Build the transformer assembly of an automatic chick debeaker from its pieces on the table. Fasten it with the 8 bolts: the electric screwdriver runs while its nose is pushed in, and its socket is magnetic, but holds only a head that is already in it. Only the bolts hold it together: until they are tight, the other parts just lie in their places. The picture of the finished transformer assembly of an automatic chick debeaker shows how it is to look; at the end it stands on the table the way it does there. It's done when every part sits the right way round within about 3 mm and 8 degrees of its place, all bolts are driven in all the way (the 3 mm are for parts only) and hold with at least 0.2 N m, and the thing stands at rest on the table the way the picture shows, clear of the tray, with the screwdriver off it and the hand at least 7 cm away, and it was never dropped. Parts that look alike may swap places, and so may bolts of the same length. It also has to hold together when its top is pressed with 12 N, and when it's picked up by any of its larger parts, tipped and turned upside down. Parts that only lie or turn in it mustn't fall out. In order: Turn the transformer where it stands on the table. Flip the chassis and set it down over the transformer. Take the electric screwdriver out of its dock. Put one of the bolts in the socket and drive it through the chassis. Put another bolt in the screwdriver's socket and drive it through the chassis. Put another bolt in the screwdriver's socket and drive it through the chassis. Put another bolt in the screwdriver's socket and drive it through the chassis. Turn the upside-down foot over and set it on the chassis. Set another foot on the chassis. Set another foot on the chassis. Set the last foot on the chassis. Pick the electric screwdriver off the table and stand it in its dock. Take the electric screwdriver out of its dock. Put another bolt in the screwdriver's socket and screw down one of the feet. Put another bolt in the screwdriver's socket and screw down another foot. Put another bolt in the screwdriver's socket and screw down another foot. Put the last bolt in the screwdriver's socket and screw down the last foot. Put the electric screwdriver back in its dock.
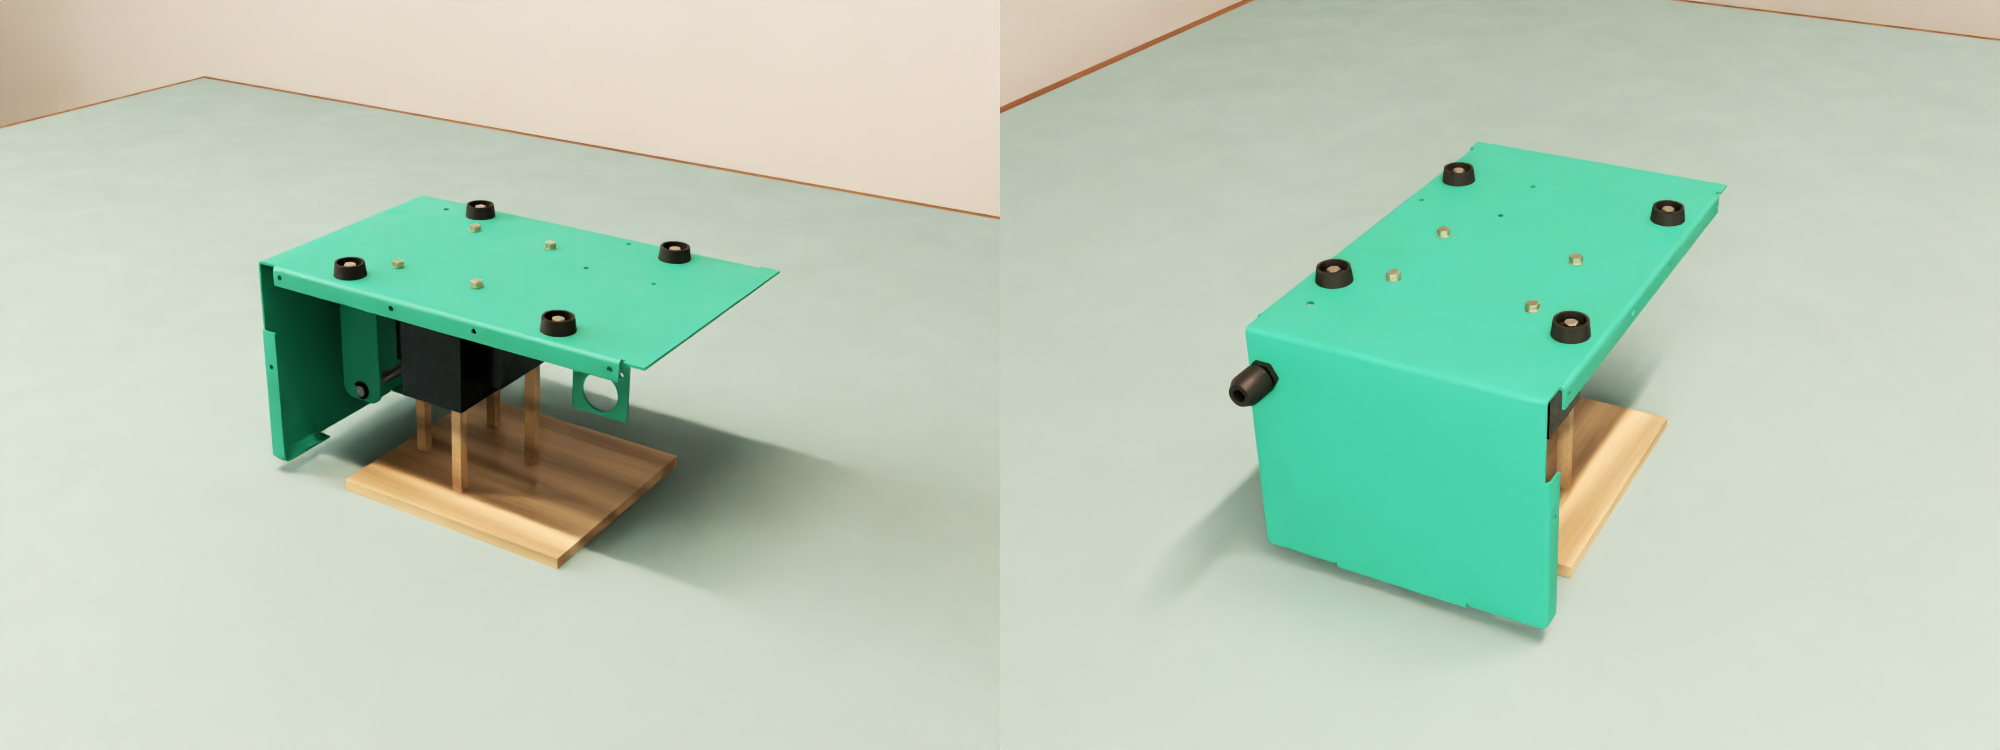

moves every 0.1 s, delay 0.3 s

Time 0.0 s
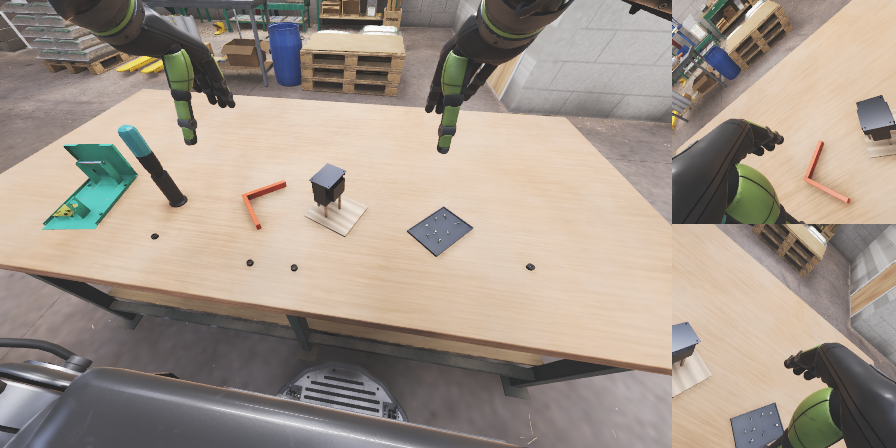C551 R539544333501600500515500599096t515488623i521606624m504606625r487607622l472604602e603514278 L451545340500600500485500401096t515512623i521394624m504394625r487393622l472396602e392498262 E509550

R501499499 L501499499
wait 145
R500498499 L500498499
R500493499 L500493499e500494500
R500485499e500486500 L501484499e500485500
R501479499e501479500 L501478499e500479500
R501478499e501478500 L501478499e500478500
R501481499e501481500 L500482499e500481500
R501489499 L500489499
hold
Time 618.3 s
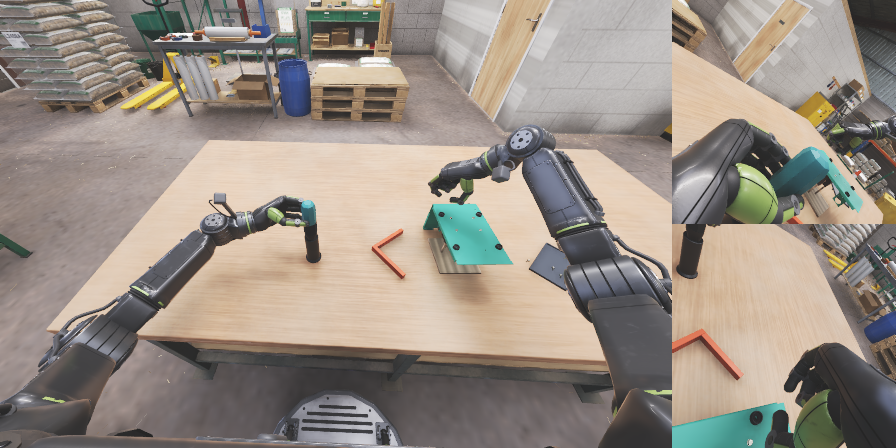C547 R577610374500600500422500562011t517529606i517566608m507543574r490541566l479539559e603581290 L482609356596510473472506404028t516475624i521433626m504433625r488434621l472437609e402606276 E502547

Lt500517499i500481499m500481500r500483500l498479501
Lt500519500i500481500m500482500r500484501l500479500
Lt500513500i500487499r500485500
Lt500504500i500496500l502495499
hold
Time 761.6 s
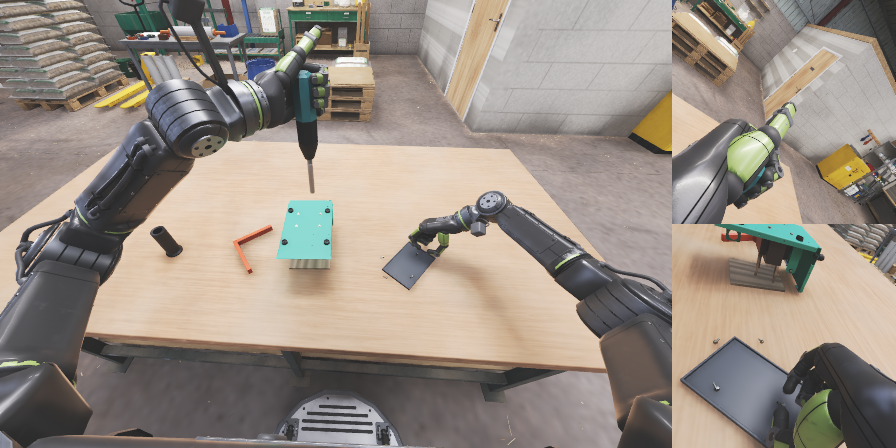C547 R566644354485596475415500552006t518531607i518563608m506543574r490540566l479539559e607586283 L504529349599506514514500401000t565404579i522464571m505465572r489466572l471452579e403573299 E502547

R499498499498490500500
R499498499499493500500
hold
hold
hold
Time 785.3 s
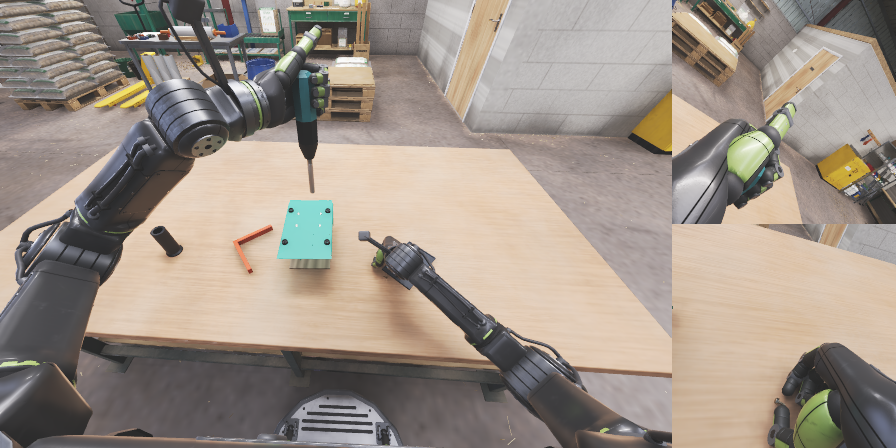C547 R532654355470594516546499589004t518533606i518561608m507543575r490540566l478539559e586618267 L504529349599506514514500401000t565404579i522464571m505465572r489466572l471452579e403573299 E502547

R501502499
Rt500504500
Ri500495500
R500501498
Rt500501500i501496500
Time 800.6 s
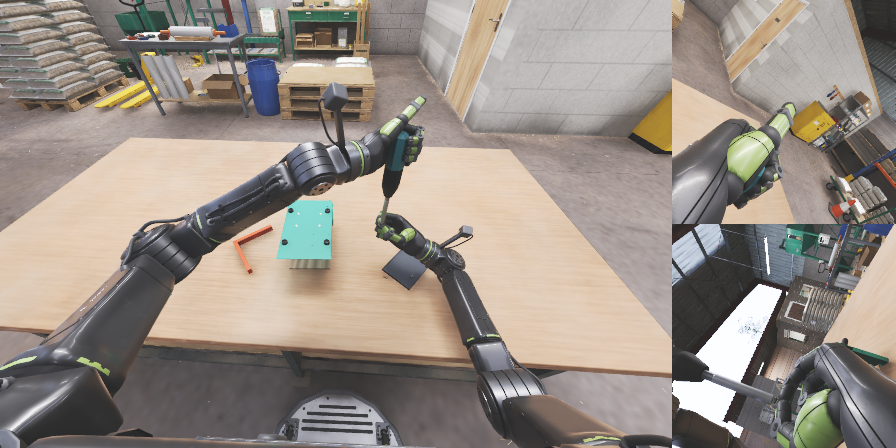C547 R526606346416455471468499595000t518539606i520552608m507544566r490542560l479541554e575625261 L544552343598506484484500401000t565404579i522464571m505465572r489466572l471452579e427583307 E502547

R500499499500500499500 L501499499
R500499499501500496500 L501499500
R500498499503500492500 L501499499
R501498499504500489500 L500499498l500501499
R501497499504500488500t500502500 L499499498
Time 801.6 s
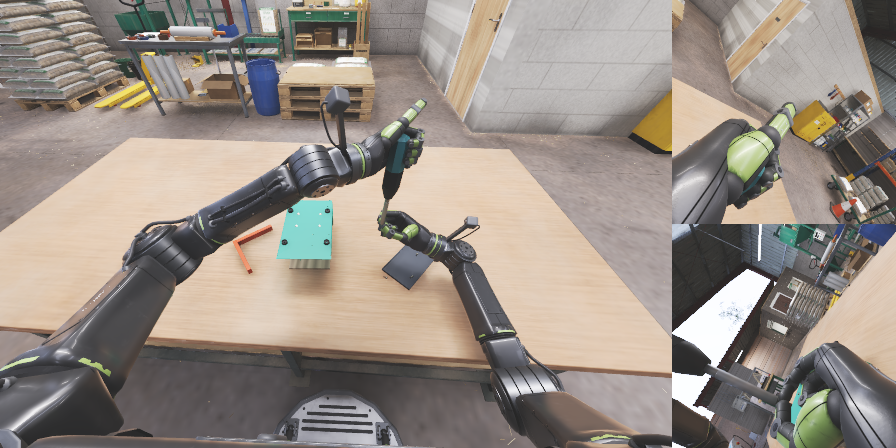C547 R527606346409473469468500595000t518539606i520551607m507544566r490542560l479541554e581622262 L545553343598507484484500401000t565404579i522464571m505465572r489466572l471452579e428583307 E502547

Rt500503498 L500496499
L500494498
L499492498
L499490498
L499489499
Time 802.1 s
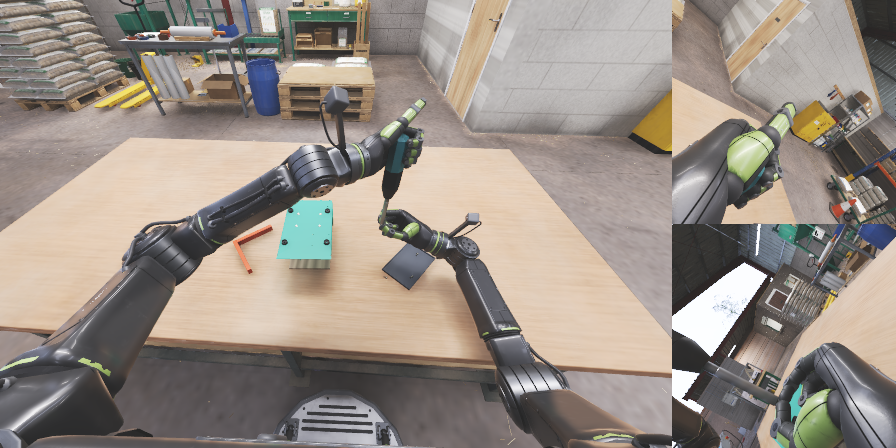C547 R527606346408478468468499595000t518539606i520550607m507544566r490542560l479541554e583621263 L544553343598506484484500401000t565404579i522464571m505465572r489466572l471452578e428583307 E502547

L499488499
L499489499
hold
hold
hold
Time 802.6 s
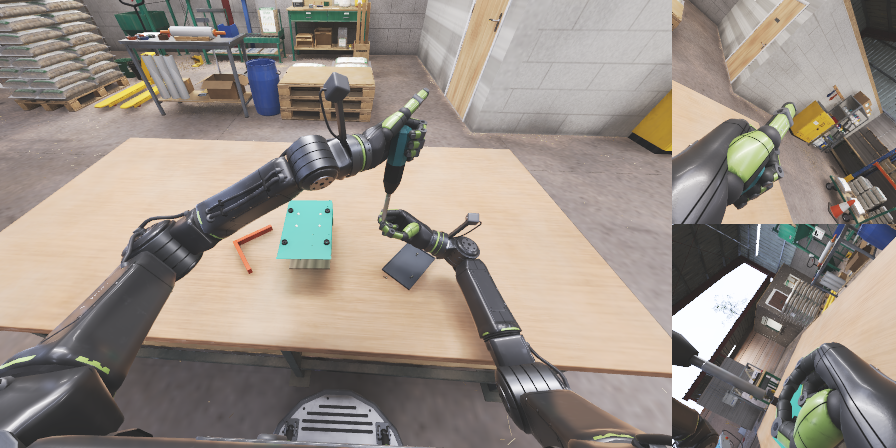C547 R527606346408478468468499595000t518540606i520550607m507544566r490542560l479541554e583621263 L544548343598506484484500401000t565404579i522464570m505465572r489466572l471452578e428581308 E502547

hold
hold
hold
hold
hold
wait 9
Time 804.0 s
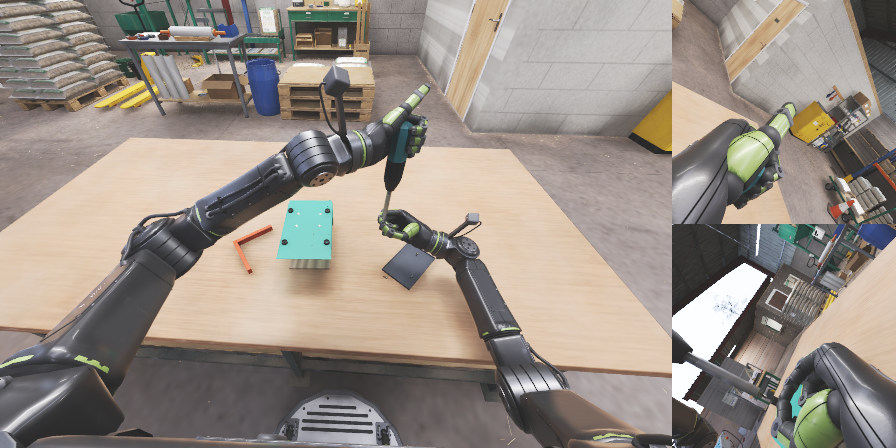C547 R527606346408478468468499595000t518540606i520550607m507544566r490542560l479541554e583621263 L544547343599506484484500401000t565404579i522464570m505465572r489466572l471452578e428580308 E502547

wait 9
L496499498
L490500499501498501500
R499499499 L481502500501496501500e485504494
L472505500500495501500
Re504498501 L463507501500493501500e472509486
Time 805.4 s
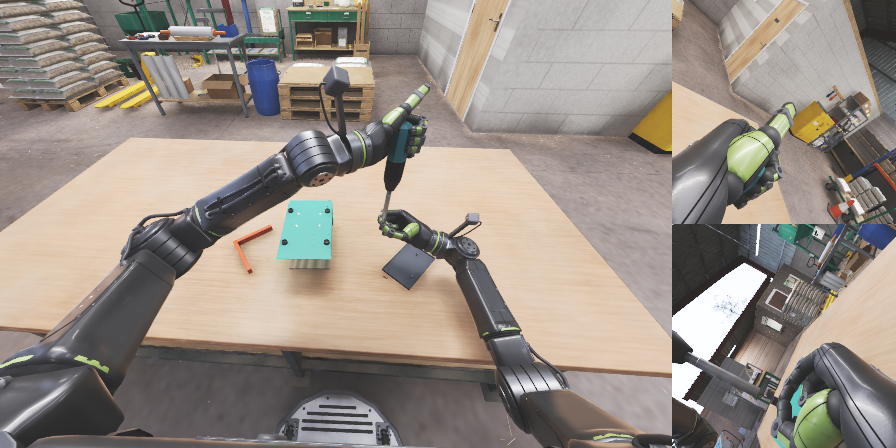C547 R527606346408478468468499595000t518540606i520550607m507544566r490542560l479541554e583621263 L544547343599506484484500401000t565404579i522464570m505465572r489466572l471452578e428581308 E502547

R499500499500500498500 L456509501500491501500e467512482
R500500498501502495500 L453509501500490501500e464511478
R500501498502503493500 L452509501501490500500
R500503498502504490500 L452509501501491500500e464506474
R501503499503505488500 L452510502500491501500
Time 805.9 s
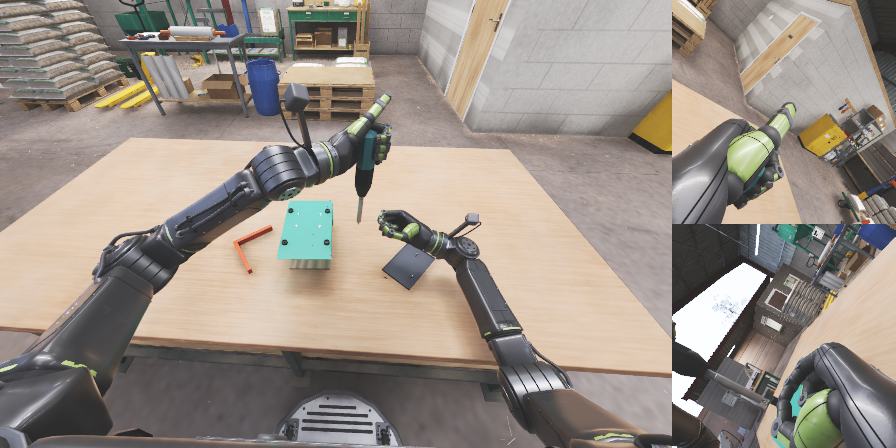C547 R527607346408479468468500595000t518540606i520550607m507544566r490542560l479541554e584621263 L528551345600506496496500400000t565404579i522464570m505465572r489466572l471452578e416586301 E502547

R501503499503506486500 L452509503500491501500r500499494e465500471
R501504498503507485500 L452509503500491501500
R501505498503507485500 L456510503500491501500e471497470
R500505498503506485500 L463510502500492501500i500498494m500497493
R500504499503506486500 L472509502500494500500
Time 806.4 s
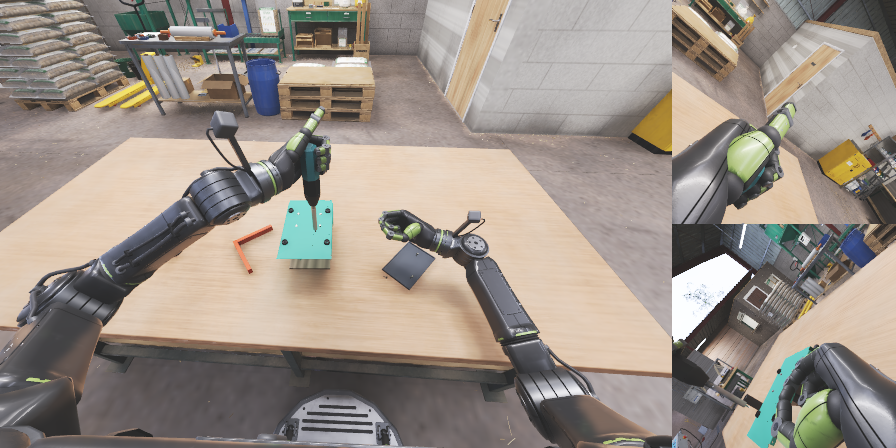C547 R527609346403499476476501597000t518540606i520550607m507544566r490542560l479541554e591619260 L501557347599506514514500401000t565404579i522464570m505466572r489467572l471452578e397590286 E502547

R500503499503505489500 L482509501500497500500
R501502499502504492500 L491509500500498501500i500498494
R501501498501503494500 L497507499
L501505498m500497493
R500499499500500499500 L501502499
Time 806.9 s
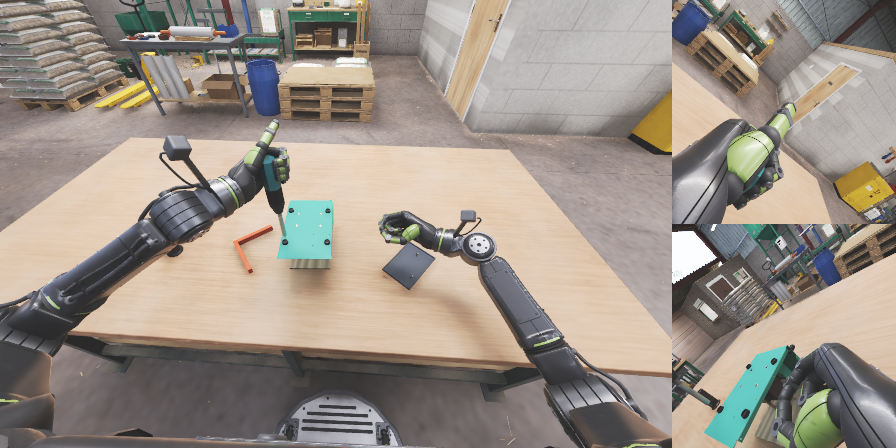C547 R527613347404525488487500599000t518540606i520550607m507544566r490542560l479541554e599615257 L483563349596506526526500404000t565404579i522464570m505466572r489467571l471452578e386590272 E502547

Li500498494
L500500499
hold
hold
hold
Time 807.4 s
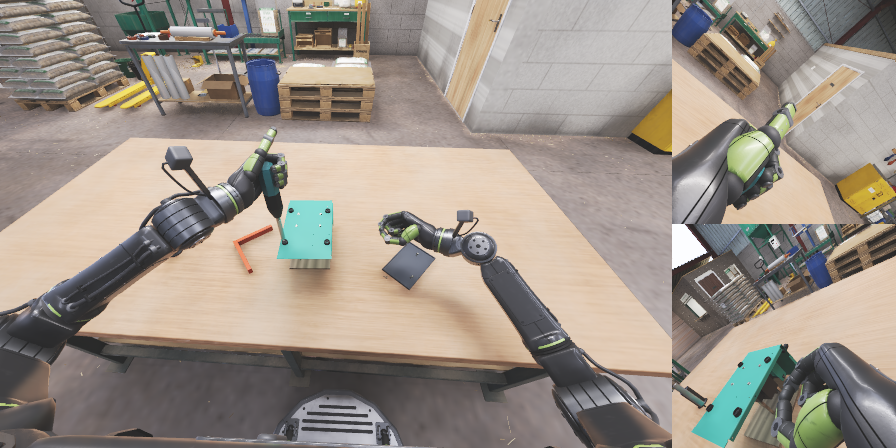C547 R527614347405531490490500599000t518540606i520550607m507544566r490542560l479541554e601614257 L482566349596506527527501404000t565404579i522464570m505466572r489467571l471452578e386591271 E502547

hold
hold
hold
hold
hold
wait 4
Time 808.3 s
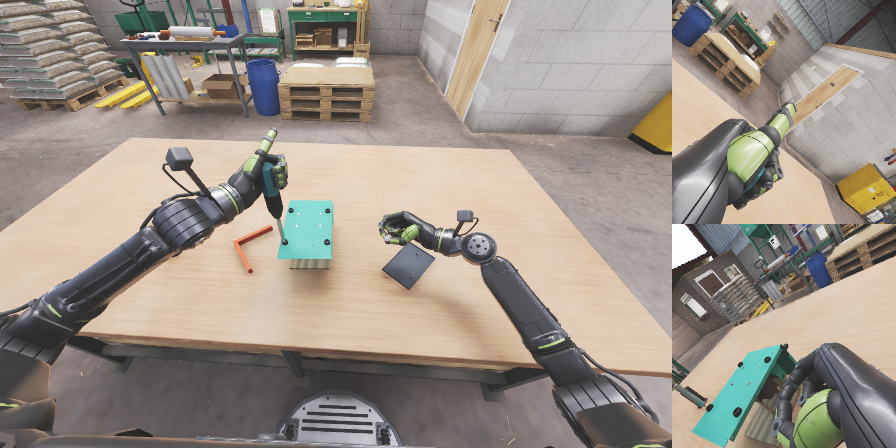C547 R528614347405531490490500599000t518540606i520550607m507544566r490542560l479541554e601614257 L482567349596506527527500404000t565404579i522464570m505466572r489467571l471452578e386592271 E502547

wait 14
L501499499
L501501500
L501502500
L501501500
L501500500
hold
hold
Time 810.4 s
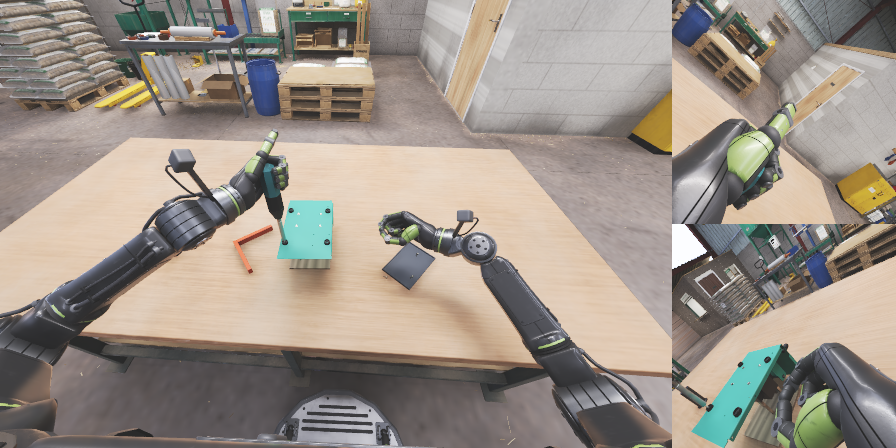C547 R528614347405531490490500599000t518540606i520550607m507544566r490542560l479541554e601614257 L483568350596506527527500404000t565404579i522464570m505466572r489467571l471452578e386592271 E502547

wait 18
L500500499
L500502499
Le498498500
L500500498
hold
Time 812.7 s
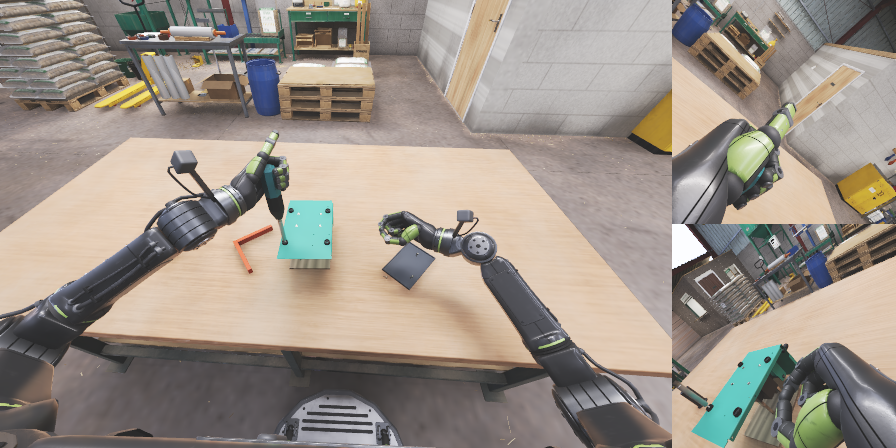C547 R528614347405531490490500599000t518540606i520550607m507544566r490542560l479541554e601614257 L483568350596506527527500404000t565404579i522464570m505466572r489467571l471452578e387593271 E502547

L500500499
L500500499
L500500498m501497492
L501499498
hold
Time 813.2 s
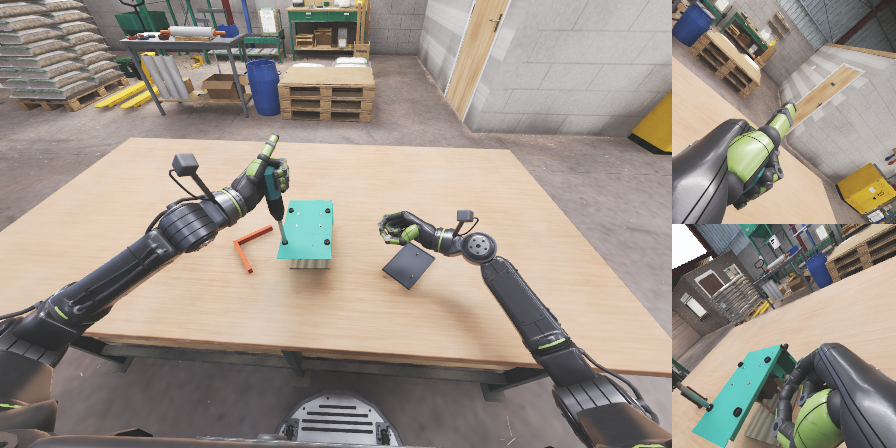C547 R528614347405531490490500599000t518540606i520550607m507544566r490542560l479541554e601614257 L482569350596506527527500404000t565404579i522464570m505466572r489467571l471452578e387593270 E502547

L500499499i500498494
Ll500501498
hold
Lr500499494
Li500498493
hold
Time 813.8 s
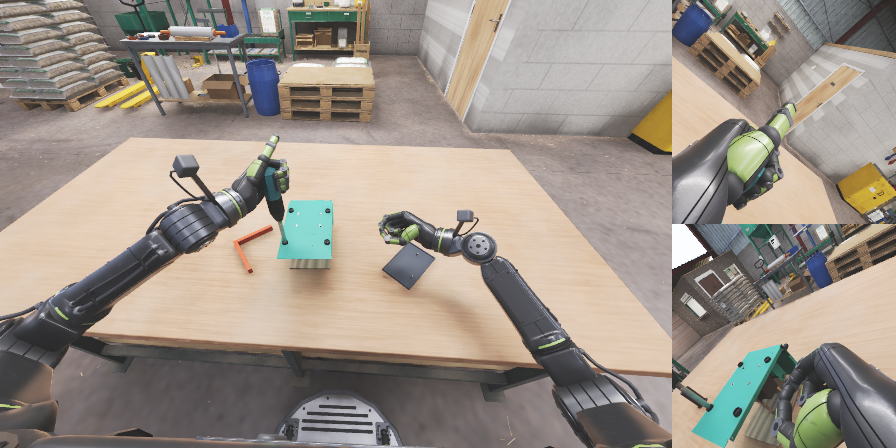C547 R528614347405531490490500599000t518540606i520550607m507544566r490542560l479541554e601614257 L483570350596506527527501404000t565404579i522465569m505466571r489467571l471453578e387593270 E502547

hold
hold
hold
hold
hold
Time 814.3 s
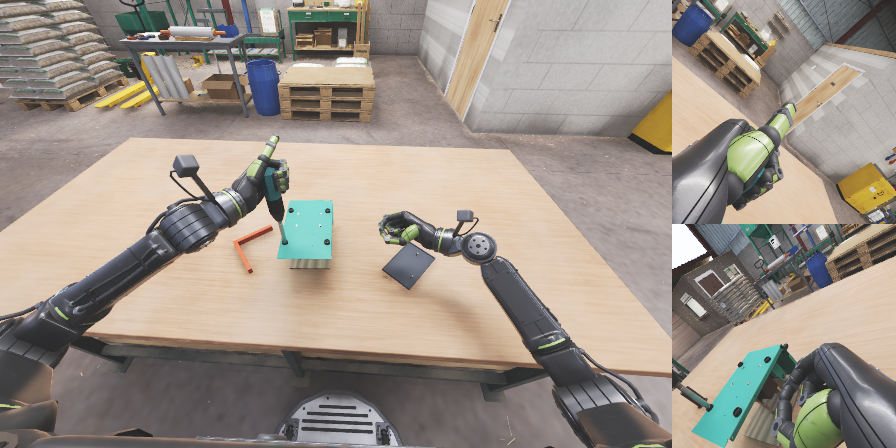C547 R528614347405531490490500599000t518540606i520550607m507544566r490542560l479541554e601614257 L483570350596506527527501404000t565404579i522465569m505466571r489468571l471453578e387593270 E502547

hold
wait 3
L500500499
L500503499
L500506499
L500506499
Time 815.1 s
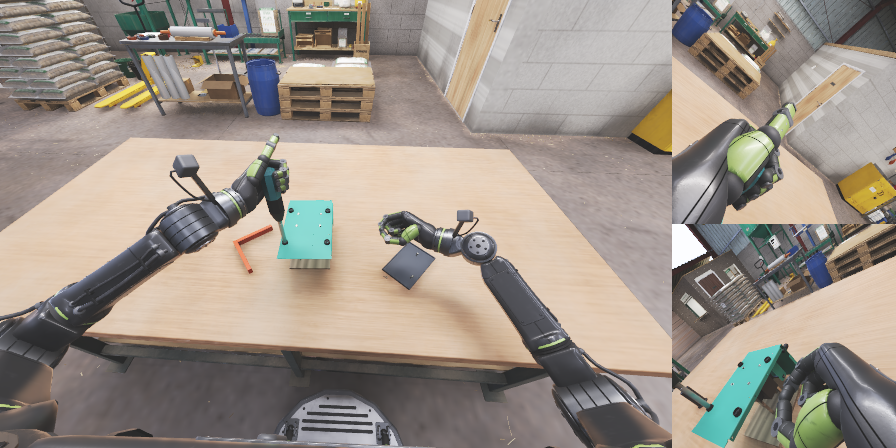C547 R528614347405531490490500599000t518540606i520550607m507544566r490542560l479541554e601614257 L482570350596506527527501404000t565404579i522465569m505467571r489468571l471453578e387593270 E502547

L500505499l500501498
hold
hold
R500499499
hold
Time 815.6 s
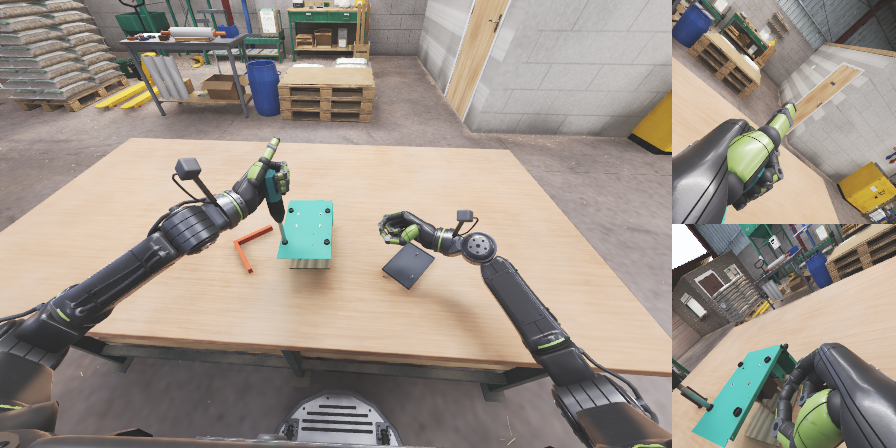C547 R527614347405531490490500599000t518540606i520550607m507544566r490542560l479541554e601614257 L483571350596507527527501404000t565404579i522465569m505467571r489468571l471453578e386593270 E502547

hold
L499504500
hold
hold
hold
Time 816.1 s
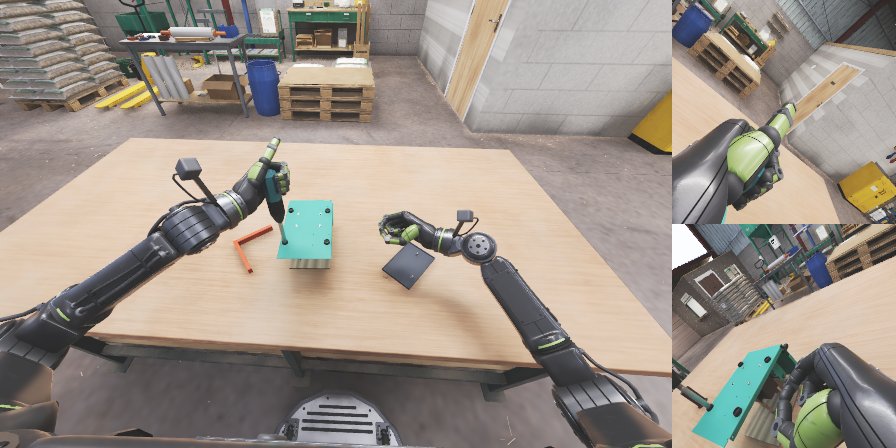C547 R528614347405531490490500599000t518540606i520550607m507544566r490542560l479541554e601614257 L483571350596507527527501404000t565404579i522465569m505467571r489468571l471453578e386593270 E502547

hold
Le516527492
hold
hold
hold
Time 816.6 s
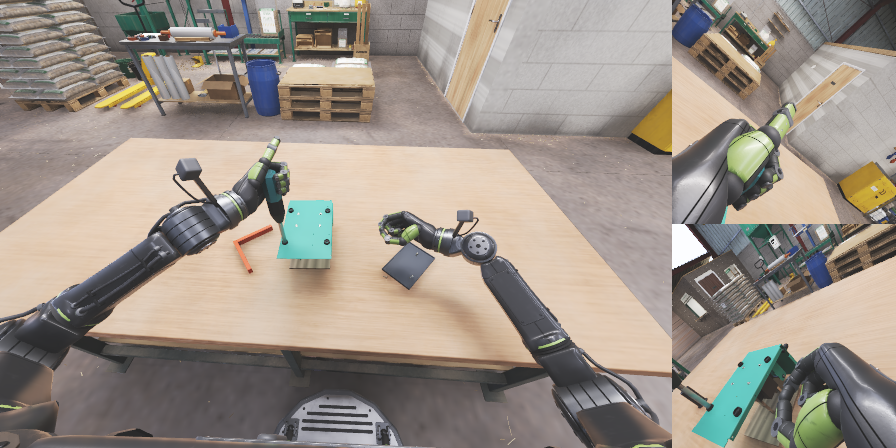C547 R528614347405531490490500599000t518540606i520550607m507544566r490542560l479541554e601614257 L483571350596507527527501404000t565404579i522465569m505467571r489468571l471453578e387594270 E502547

hold
hold
L500504499
hold
hold
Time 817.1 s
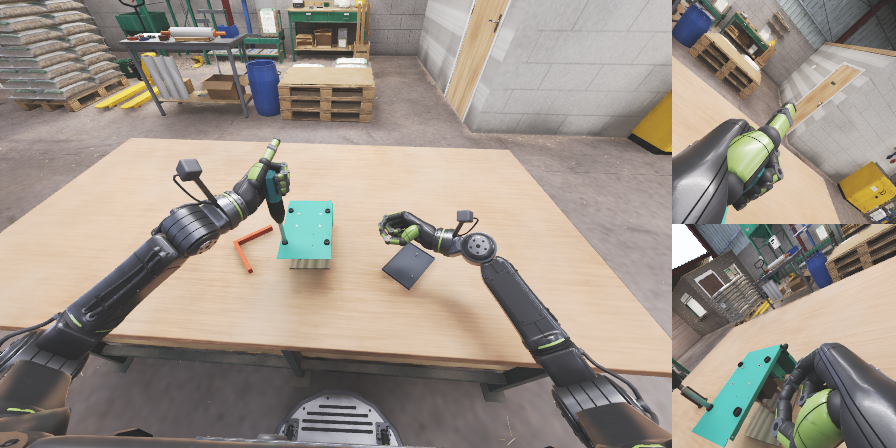C547 R528614347405531490490500599000t518540606i520550607m507544566r490542560l479541554e601614257 L483572350596507527527501404000t565404579i522465569m505467571r489468571l471453578e390600268 E502547

hold
L499503500
hold
hold
hold
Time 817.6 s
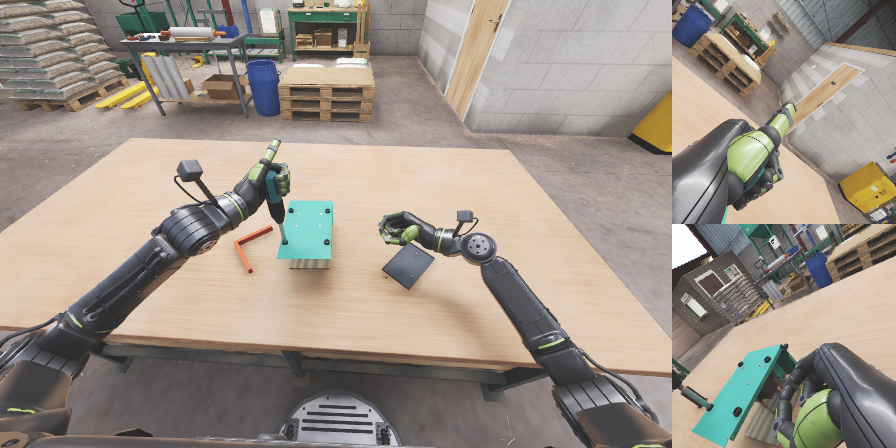C547 R528614347405531490490500599000t518540606i520550607m507544566r490542560l479541554e601614257 L483572350596507527527501404000t565404579i522465569m505467571r489468571l471453578e391600268 E502547

hold
hold
Le517523493
hold
hold
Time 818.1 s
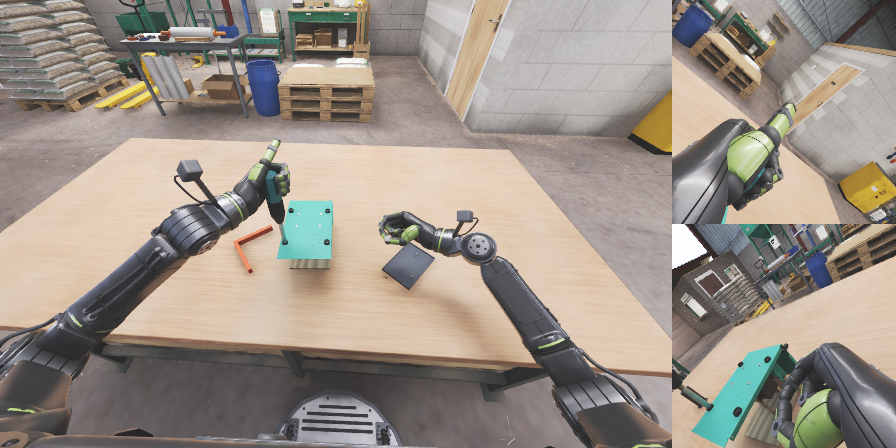C547 R528614347405531490490500599000t518540606i520550607m507544566r490542560l479541554e601614257 L483572350596507527527501404000t565404579i522465569m505467571r489468571l471453578e391600268 E502547

L500503499
L500504499
hold
hold
hold
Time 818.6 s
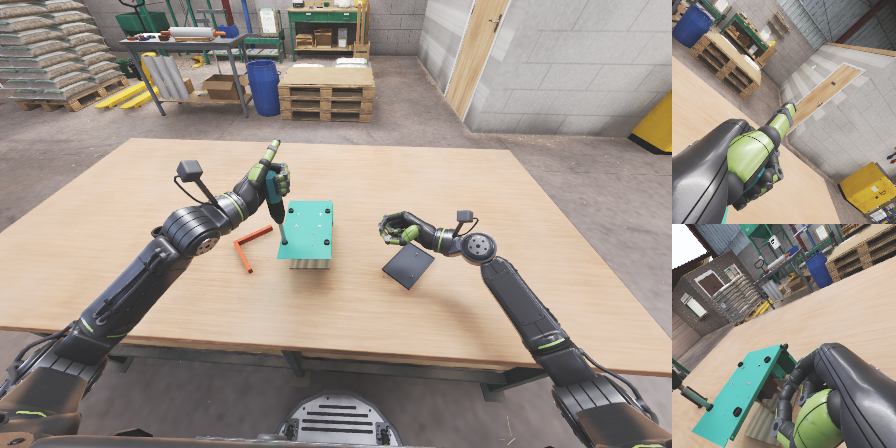C547 R528614347405531490490500599000t518540606i520550607m507544566r490542560l479541554e601614257 L483572350596507527527501404000t565404579i522465569m505467571r489468571l471453578e395605267 E502547

hold
hold
hold
hold
Le510513495
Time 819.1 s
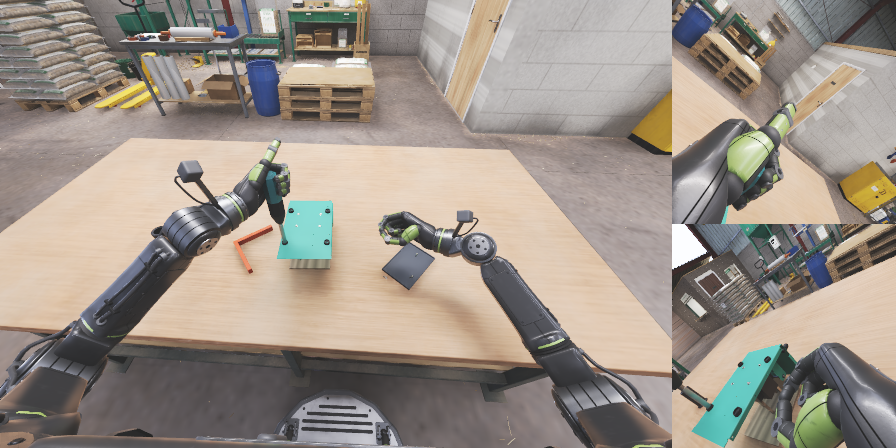C547 R528614347405531490490500599000t518540606i520550607m507544566r490542560l479541554e601614257 L483572350596508527527501404000t565404579i522465569m505467571r489468571l471453578e395605267 E502547

hold
hold
hold
hold
hold
hold
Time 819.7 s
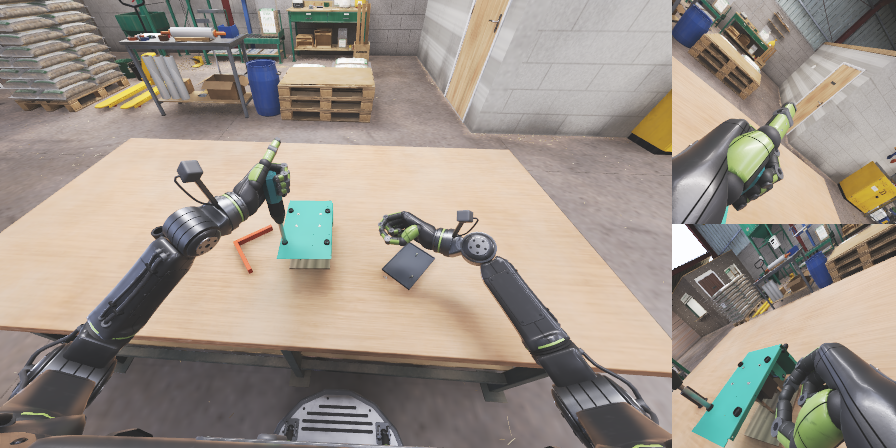C547 R527614347405531490490500599000t518540606i520550607m507544566r490542560l479541554e601614257 L483572350596508527527501404000t565404579i522465569m505467571r489468571l471453578e397608267 E502547

hold
hold
hold
hold
hold
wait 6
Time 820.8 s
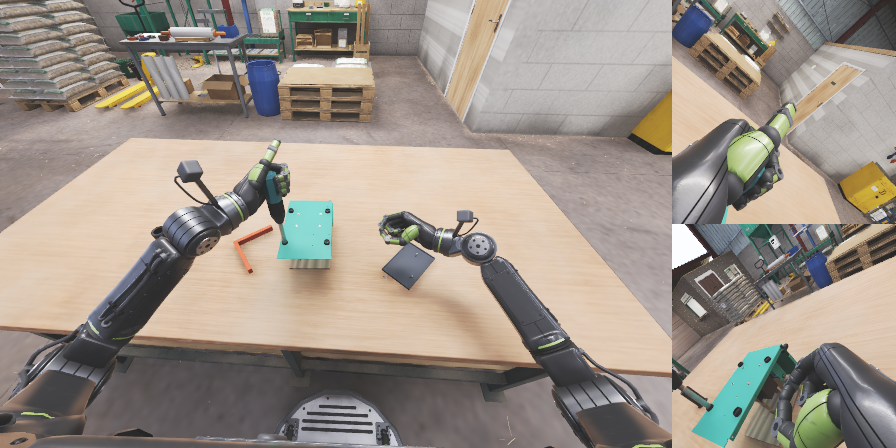C547 R528614347405531490490500599000t518540606i520550607m507544566r490542560l479541554e601614257 L483572350596507527527501404000t565404579i522465569m505467571r489468571l471453578e397608267 E502547

hold
hold
hold
hold
hold
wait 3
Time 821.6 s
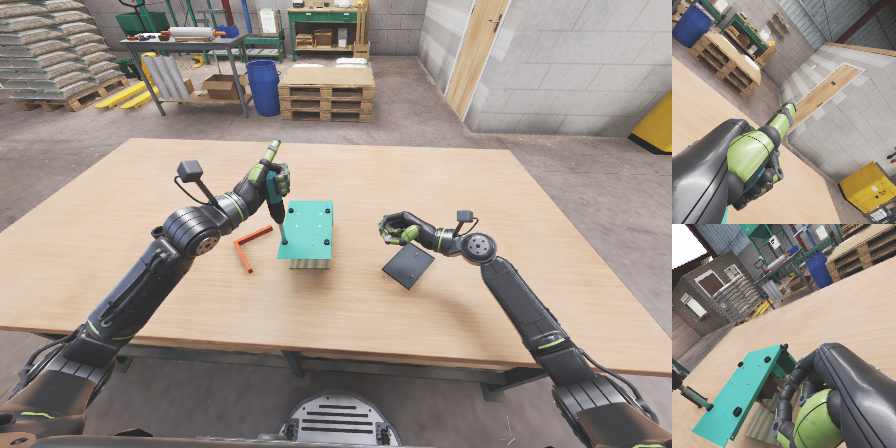C547 R528614347405531490490500599000t518540606i520550607m507544566r490542560l479541554e601614257 L483572350596507527527501404000t565404579i522465569m505467571r489468571l471453578e397608267 E502547

hold
hold
hold
hold
hold
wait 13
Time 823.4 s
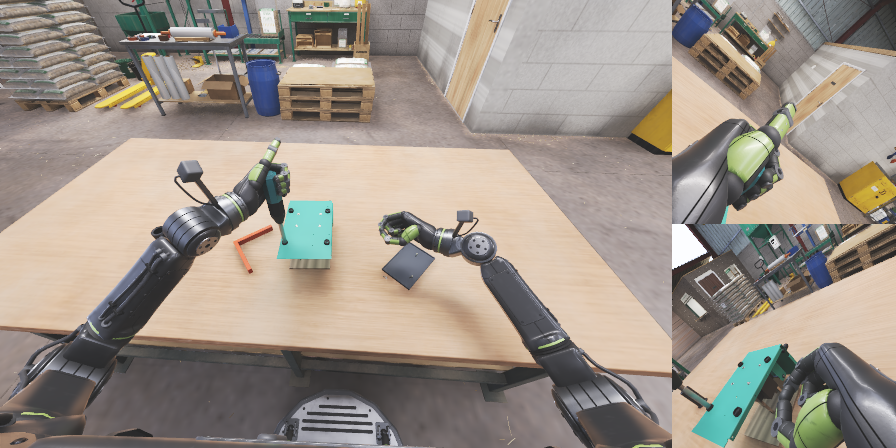C547 R528614347405531490490500599000t518540606i520550607m507544566r490542560l479541554e601614257 L483572350596507527527501404000t565404579i522465569m505467571r489468571l471453578e397608267 E502547

hold
hold
hold
hold
hold
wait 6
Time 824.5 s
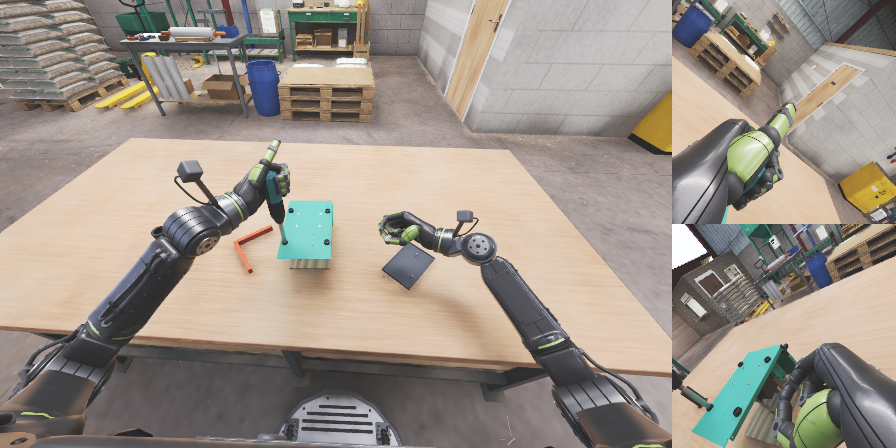C547 R528614347405531490490500599000t518540606i520550607m507544566r490542560l479541554e601614257 L483572350596507527527501404000t565404579i522465569m505467571r489468571l471453578e397608267 E502547

hold
hold
hold
hold
hold
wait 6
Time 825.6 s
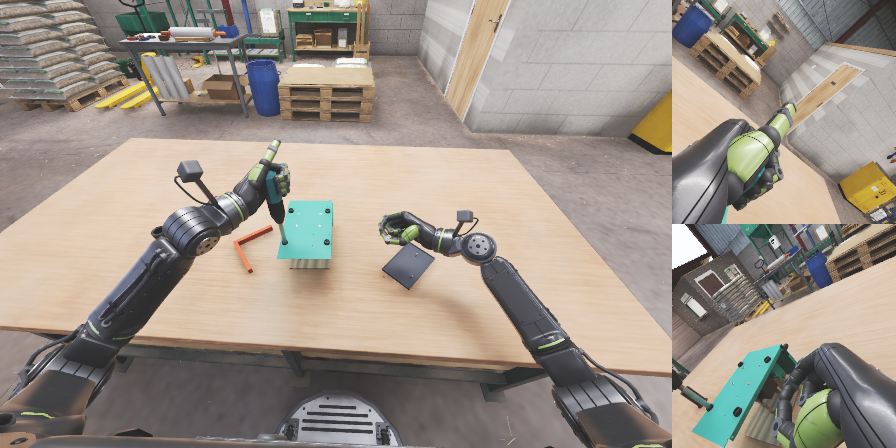C547 R528614347405531490490500599000t518540606i520550607m507544566r490542560l479541554e601614257 L483572350596507527527501404000t565404579i522465569m505467571r489468571l471453578e397608267 E502547

hold
hold
hold
hold
hold
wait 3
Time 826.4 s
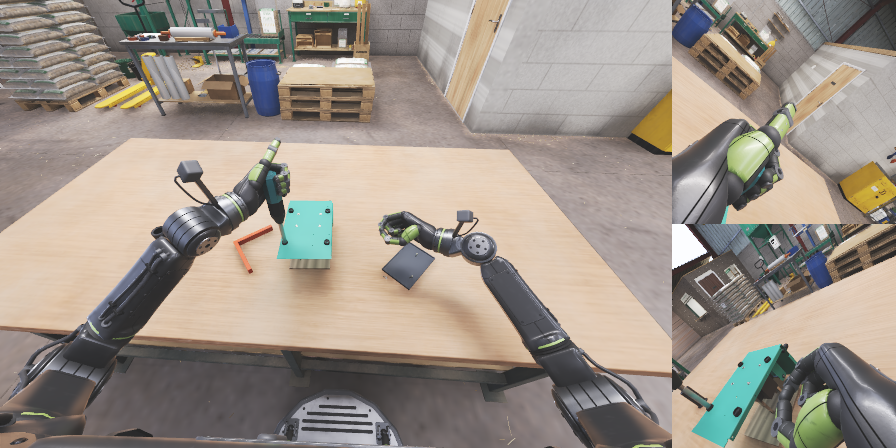C547 R528614347405531490490500599000t518540606i520550607m507544566r490542560l479541554e601614257 L483572350596507527527501404000t565404579i522465569m505467571r489468571l471453578e397608267 E502547

hold
R500499499501501499500t500501500m499500501r500499501l500500501
R502500500501501497500t500498500i499504500m499499503r500499503l500500502
R504501500500502494500t500494501i499509501m500499505r500498504 L499501499
R507501501500504491500t500493500i499510501m500501504r500498504l501498503 L499500499
R509502501501505488500i499507501m500501504r500499503l500498503 L500497499
R511503501500506486500t500498500m500500502l500499503 L500494499
R512504501500507485500m500500502r500501501 L499490499
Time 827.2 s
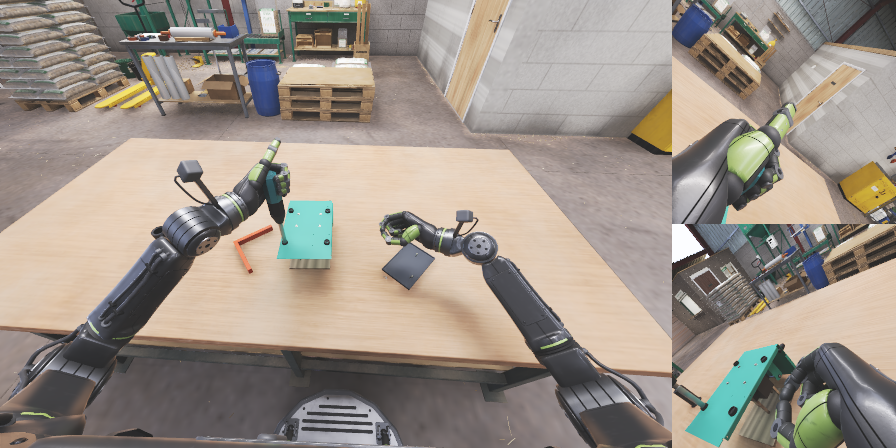C547 R529615347407535492492500600000t518538606i519554607m506543569r490541562l479541556e602613257 L483572350596507527527501404000t565404579i522465569m505467571r489468571l471453578e397608267 E502547

R512503501500509485500m500500501 L499483498
R512503500499511486500m500500501r500500501 L500480497
R512504500498512487500 L500483498r500498494
R511505501498513488500 L500486499
R510505501498514489500 L500490500
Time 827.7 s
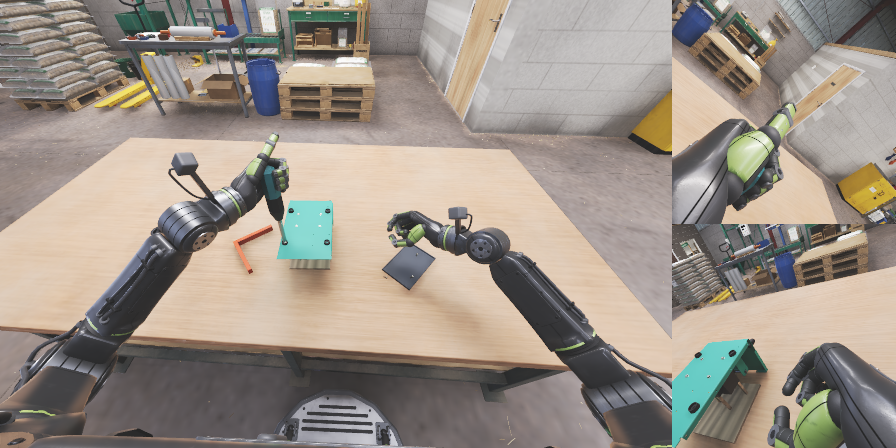C547 R535618348419558503505500600004t518533606i518561608m506544574r490540565l479539559e609608256 L482568350596506527527501404000t565404579i522465569m505467571r489468571l471453578e397607268 E502547

R510505501498515490500 L500493499
R510505500498515490500
R509506500497515491500
R509507500496516493500 L500498499
R508506500496517494500
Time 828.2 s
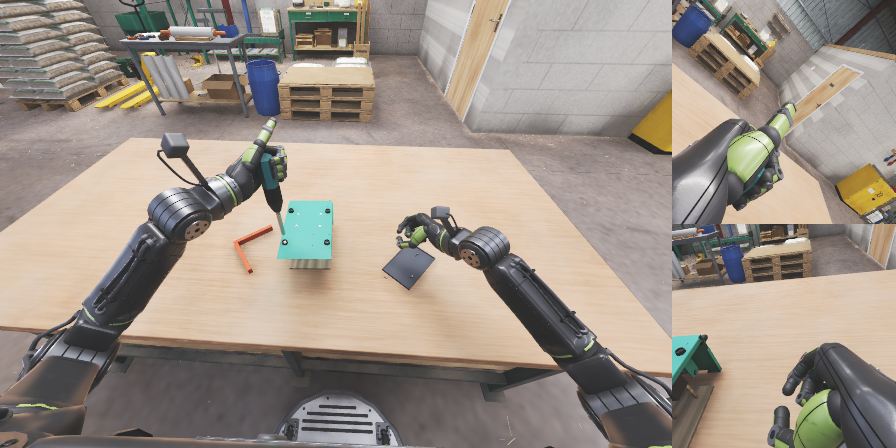C547 R542622350436574519530501595004t518533606i518561608m506544574r490540566l479539559e607610256 L483562350596506527527500404000t565404579i522465569m505467571r489468571l471453578e398605272 E502547

R508506500496517493500
R507506501497516494500
R507506501497517495500
R507507500496517495500
R507507500496517496500e484505512
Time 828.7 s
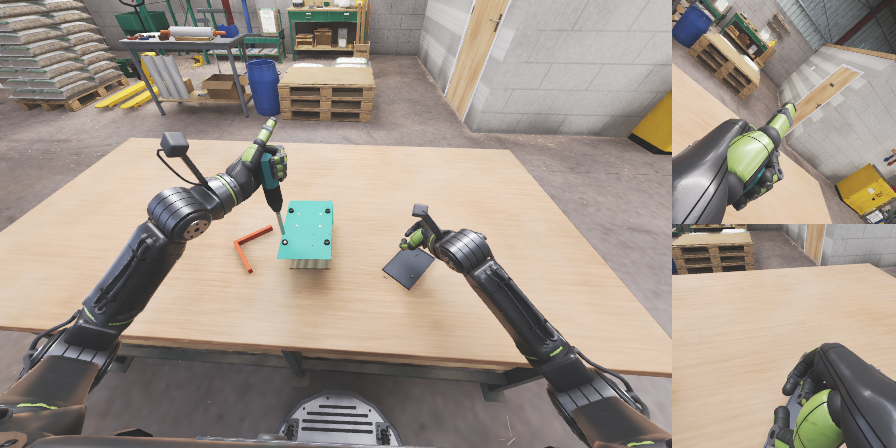C547 R548626351455584531557501582004t518533606i518561608m506544574r490540566l479539559e599615259 L483562350596506527527500404000t565404579i522465569m505467571r489468571l471453578e398605272 E502547

R506507500496518497500
R506507501497518498500
R506507500497517498500
R507507500497517498500
R507506500497518498500
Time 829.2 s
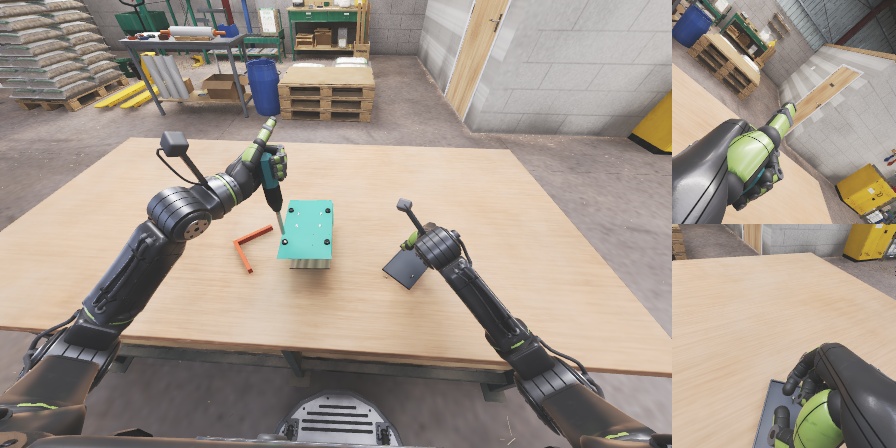C547 R552630352473589537581501559004t518533606i518561608m506544574r490540566l479539559e590618264 L483562350596506527527500404000t565404579i522465569m505467571r489468571l471453578e398605272 E502547

R506506500497518498500
R506507501497518499500
R506507501498518499500e484498512
R506506500498518499500
R506506500498518500500
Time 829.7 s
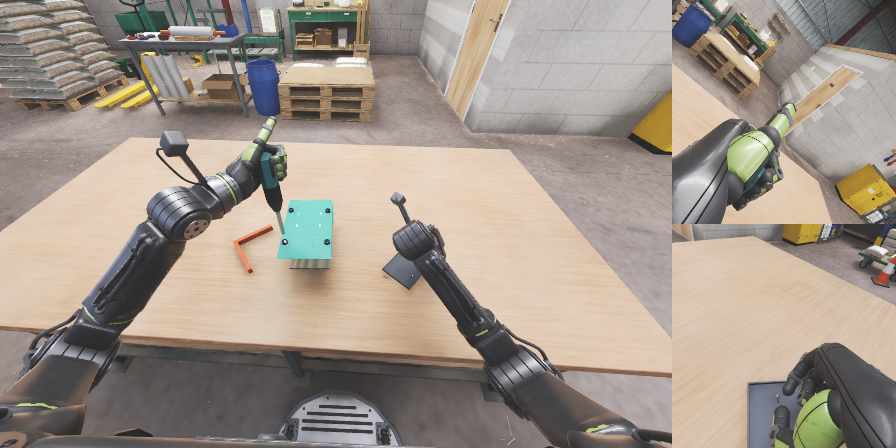C547 R556634352488592538596500529004t518533606i518561608m506544574r490540566l479539559e579620269 L483562350596506527527500404000t565404579i522465569m505467571r489468571l471453578e398605272 E502547

R506506500499518500500
R506506501499518500500e473501506
R506506501499518500500e463502504
R505507500499518500500e462501504
R505506501499517500500e469497506
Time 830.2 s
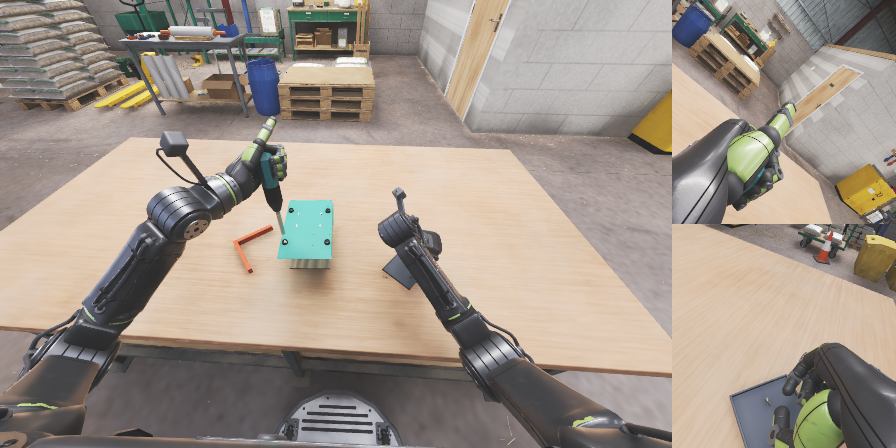C547 R560638353502593536600500495004t518533606i518561608m506544574r490540566l479539559e570619274 L483562350596506527527500404000t565404579i522465569m505467571r489468571l471453578e398605272 E502547

R505505501499515500500e476495508
R504504500499512500500
R503502499499508500500e489496505
R502500500500504500500
R501500499
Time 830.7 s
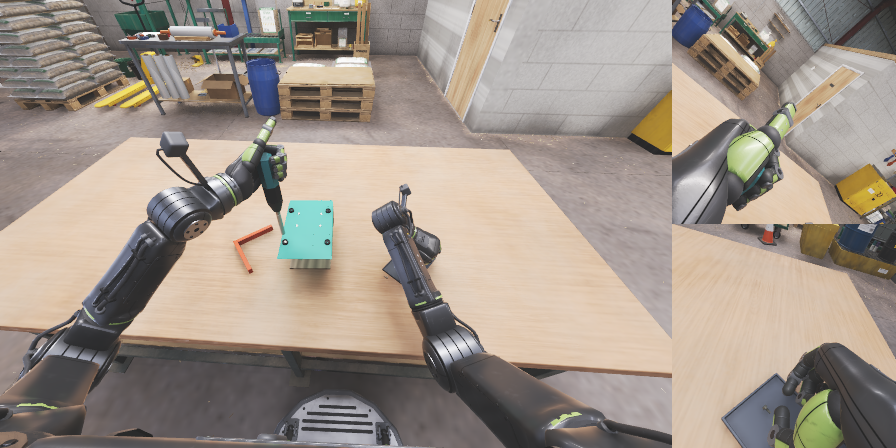C547 R563642354512594532593500464004t518533606i518561608m506544574r490540566l479539559e553619277 L483562350596506527527500404000t565404579i522465569m505467571r489468571l471453578e398605272 E502547

hold
hold
hold
hold
hold
hold
